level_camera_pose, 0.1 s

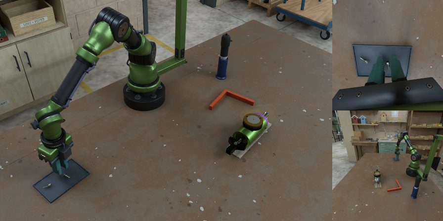R -330 834 690, -7 100 4, 49 0 87, 19. Camera 871, 0 65 76, 100 0 0
R417708423493600504549500587019

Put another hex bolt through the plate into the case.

R417709423493600504549500587015
